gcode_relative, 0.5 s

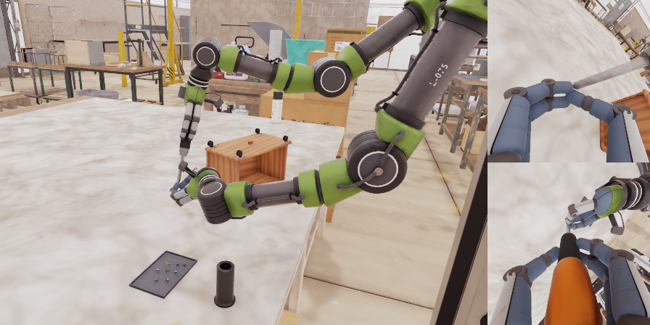R 707 62 280, -1 48 -88, -58 71 40, 19, tips 0 -19 144, 12 19 146, -12 15 146. L 701 124 146, 84 -36 -41, -14 -86 48, 0, tips 0 4 128, 12 -3 129, -12 -5 130. Base. Camera 247 913 565, 30 -89 -35, -94 -33 4

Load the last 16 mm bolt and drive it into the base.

T1 G91 G1 X0.4 Y0.3 Z-0.3 A-0.3 B0.9 C-2.0 S4.4
